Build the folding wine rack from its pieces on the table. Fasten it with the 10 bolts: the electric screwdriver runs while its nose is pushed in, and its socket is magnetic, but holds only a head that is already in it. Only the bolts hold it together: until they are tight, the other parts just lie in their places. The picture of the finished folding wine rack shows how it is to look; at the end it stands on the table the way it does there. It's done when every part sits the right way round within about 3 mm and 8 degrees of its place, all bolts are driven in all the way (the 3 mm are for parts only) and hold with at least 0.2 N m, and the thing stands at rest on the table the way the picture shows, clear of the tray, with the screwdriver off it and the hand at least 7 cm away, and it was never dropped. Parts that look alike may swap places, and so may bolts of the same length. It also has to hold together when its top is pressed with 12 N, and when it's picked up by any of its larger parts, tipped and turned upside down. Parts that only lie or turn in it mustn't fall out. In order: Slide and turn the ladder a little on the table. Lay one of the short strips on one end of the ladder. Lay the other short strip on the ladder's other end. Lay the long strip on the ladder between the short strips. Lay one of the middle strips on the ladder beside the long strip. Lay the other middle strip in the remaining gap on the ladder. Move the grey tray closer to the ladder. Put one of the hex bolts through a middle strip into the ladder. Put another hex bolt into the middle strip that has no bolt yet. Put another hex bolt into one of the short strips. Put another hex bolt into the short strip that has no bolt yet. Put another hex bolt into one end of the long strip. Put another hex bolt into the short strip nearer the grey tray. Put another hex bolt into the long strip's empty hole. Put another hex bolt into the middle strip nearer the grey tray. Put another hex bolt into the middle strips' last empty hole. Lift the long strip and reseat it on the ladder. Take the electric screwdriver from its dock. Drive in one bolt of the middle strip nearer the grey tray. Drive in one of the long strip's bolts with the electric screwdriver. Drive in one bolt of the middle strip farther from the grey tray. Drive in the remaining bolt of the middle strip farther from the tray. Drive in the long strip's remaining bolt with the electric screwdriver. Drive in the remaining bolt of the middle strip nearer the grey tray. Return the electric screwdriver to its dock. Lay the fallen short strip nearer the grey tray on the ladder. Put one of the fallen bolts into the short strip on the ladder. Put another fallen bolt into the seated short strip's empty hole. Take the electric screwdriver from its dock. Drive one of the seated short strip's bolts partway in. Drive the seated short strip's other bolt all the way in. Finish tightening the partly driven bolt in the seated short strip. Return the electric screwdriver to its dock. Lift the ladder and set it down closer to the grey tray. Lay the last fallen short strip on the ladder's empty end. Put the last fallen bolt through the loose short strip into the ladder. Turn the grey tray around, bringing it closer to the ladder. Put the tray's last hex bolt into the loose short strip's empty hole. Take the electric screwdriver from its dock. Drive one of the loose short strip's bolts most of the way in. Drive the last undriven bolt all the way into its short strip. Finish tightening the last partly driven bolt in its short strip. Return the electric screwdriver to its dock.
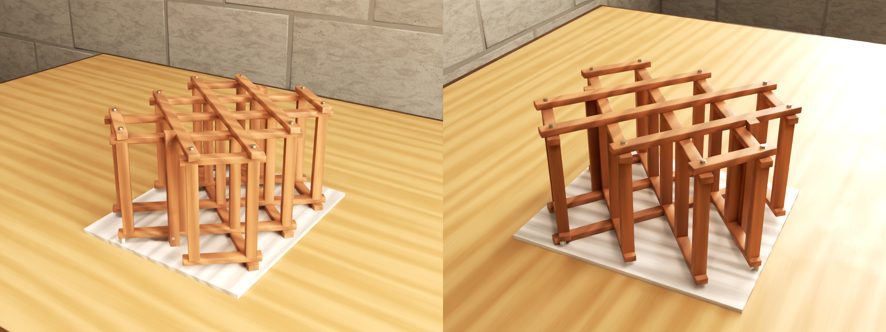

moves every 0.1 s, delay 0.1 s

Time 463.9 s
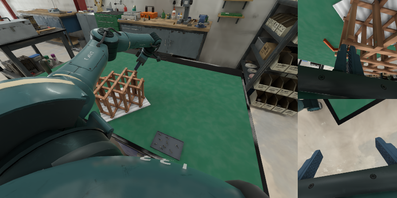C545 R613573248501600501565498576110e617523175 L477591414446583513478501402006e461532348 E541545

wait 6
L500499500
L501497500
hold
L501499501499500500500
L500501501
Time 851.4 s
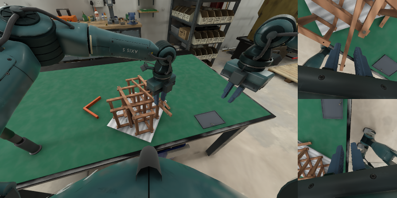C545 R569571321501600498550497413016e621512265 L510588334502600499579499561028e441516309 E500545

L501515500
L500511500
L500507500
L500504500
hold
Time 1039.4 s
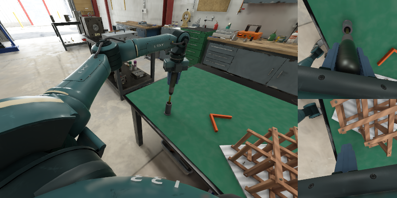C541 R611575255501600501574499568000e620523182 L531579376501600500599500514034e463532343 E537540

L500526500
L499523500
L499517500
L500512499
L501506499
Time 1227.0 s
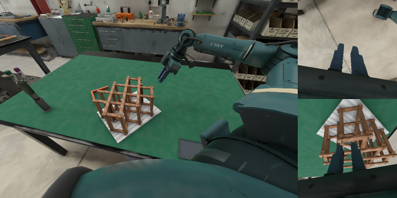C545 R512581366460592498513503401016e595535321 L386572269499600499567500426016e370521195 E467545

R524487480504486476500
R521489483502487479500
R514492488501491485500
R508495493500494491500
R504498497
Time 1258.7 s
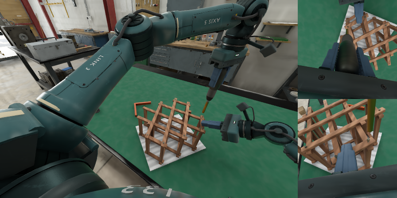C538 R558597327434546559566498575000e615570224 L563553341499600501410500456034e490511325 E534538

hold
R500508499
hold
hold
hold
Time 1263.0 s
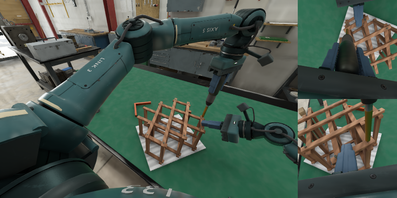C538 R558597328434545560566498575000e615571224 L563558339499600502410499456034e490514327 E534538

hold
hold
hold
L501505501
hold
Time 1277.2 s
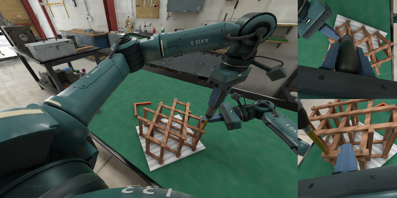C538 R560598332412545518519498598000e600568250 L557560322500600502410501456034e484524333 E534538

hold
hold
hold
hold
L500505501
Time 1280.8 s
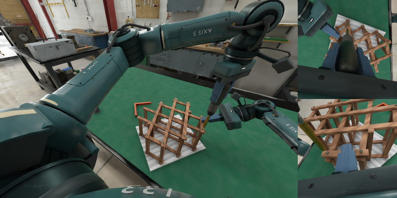C538 R560597332412545518519498598000e600568250 L557555322500600501410500457034e484518332 E534538

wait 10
R500506499
R500502499
R501497499
R503491499 L500499500
R507486499
R514487498 L500498500
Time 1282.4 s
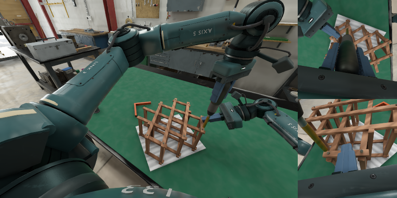C538 R560596332413546517519499598000e601567249 L557555322500600501410500456034e483518331 E534538

R525492496 L500497500
R534496494 L501496504
R541498493 L503494510
R540500492 L506494518
R535501491 L508496526
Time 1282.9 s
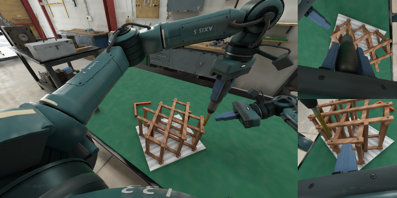C538 R574592329413546518519499598000e603563249 L557554324500600501410500457034e484518331 E534538

R521501490 L509498530
R501501488 L509499530
R482501485 L508500524
R468500483 L505500516
R461499483 L502499508
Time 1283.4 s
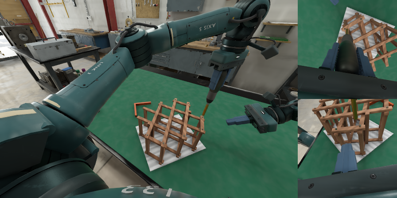C538 R580592323413546518519499598000e607563243 L562553338499600501410500456034e489518328 E534538

R459499483e511508477 L501499503
R459500482500500500500
R459500482 L500499500500500501500
R459500483
R458500484
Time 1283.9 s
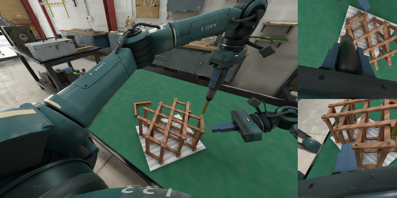C538 R561592315413547518519499598000e612568232 L563553340499600501410500457034e490518328 E534538

R459500487
R460500492
R461500499
R461500504
R460500506
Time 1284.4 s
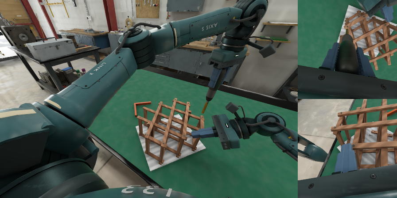C538 R538592309413547517519499598000e611571231 L562553340499600501410499456034e491518328 E534538

R461500507
R464501506
R469503505
R476506504
R487510502
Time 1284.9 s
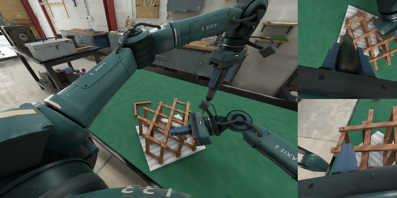C538 R518592313413547517519499598000e604573241 L562553340499600501410499456034e491518327 E534538

R494511501
R499510501
R500509500
R500507500
R500507499
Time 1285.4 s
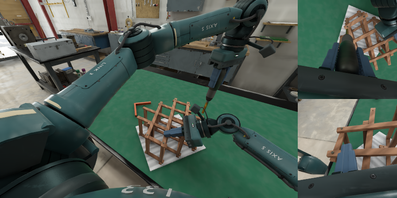C538 R514597314413546518519499598000e602575242 L562553340499600501410499456034e491518328 E534538

R500508499
hold
hold
hold
hold
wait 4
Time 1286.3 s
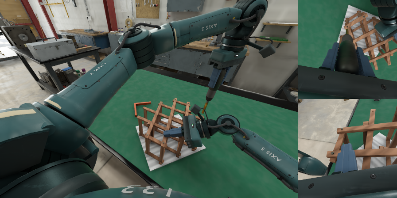C538 R514597314413545518519498598000e602576242 L562553340499600501410499456034e491518328 E534538

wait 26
L501503499
L502507497
L503509497
L502508498
L501507498
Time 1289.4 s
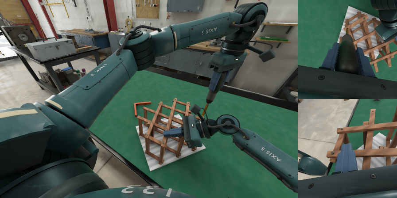C538 R514597314413545518519498598000e602576242 L563555339499600501410499456034e491519328 E534538

L500506500
L500505501
L500505501
L500506500
hold
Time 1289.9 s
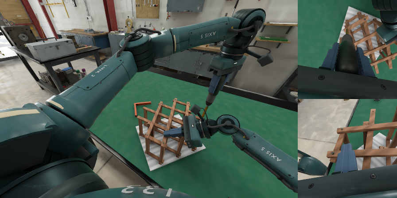C538 R514597314413545518519498598000e602576242 L563558339499600502410500456034e491521329 E534538

hold
hold
hold
L501504500
hold
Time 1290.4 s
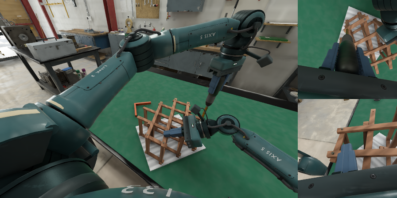C538 R514597314413545518519498598000e602576242 L563559339499600502410500456034e490521329 E534538

hold
L500504501
hold
L500505501
hold
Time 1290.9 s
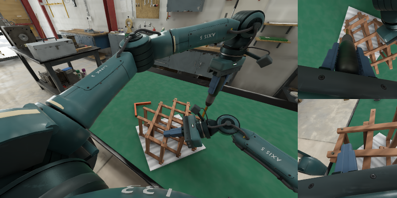C538 R514597314413545518519498598000e602576242 L563559339499600502410500456034e490521329 E534538

hold
hold
hold
hold
L501505500
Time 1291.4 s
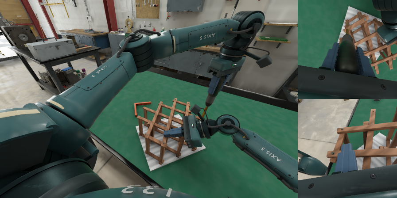C538 R514597314413545518519498598000e602576242 L563559339499600502410500456034e490521329 E534538

hold
hold
hold
hold
hold
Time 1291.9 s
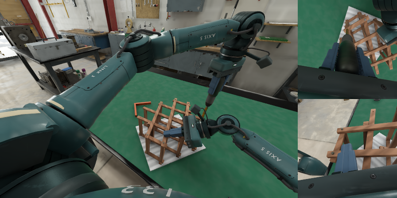C538 R514597314413545518519498598000e602576242 L563559339499600502410500456034e491521329 E534538

hold
L500505501
hold
hold
hold
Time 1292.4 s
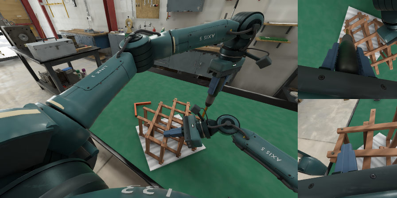C538 R514597314413545518519498598000e602576242 L563560339499600502410500456034e490521329 E534538

hold
L501505500
hold
hold
hold
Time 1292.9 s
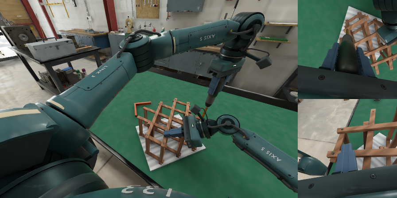C538 R514597314413545518519498598000e602576242 L563560339499600502410500456034e490521329 E534538

hold
hold
Le500510503
hold
hold
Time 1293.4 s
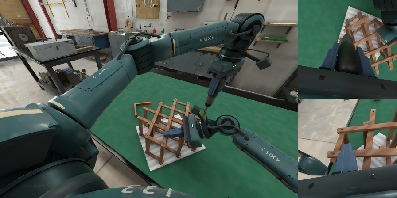C538 R514598314413545518519498598000e602577242 L563561339499600502410500456034e491523330 E534538

hold
hold
L500505501
hold
hold
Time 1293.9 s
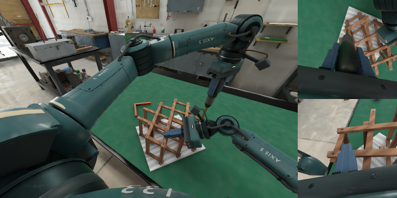C538 R514598314413545518519498598000e602577242 L563561339499600502411500455034e491524330 E534538

hold
L501505500
hold
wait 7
L500503501
L501500501
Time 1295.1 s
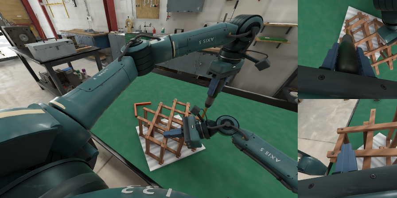C538 R514598314413545518519498598000e602577242 L563561339499600502410500456034e491525330 E534538

L501498501
L500497500
L500495500
L500492500
L500488500
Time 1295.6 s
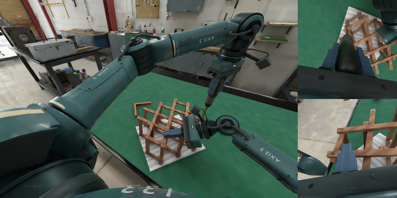C538 R514598314413545518519498598000e601576242 L563560339499600502410499456034e491524329 E534538

L500489500
L500494500
hold
hold
hold
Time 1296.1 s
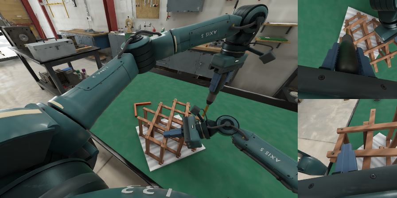C538 R514598314413545518519498598000e601576242 L563556339499600501410499457034e491522329 E534538

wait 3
L500498501
R501506499 L500494501
R501502499 L500488500
R501496499 L500480500e502485493
R502488499 L500478500
R504479499 L500482500
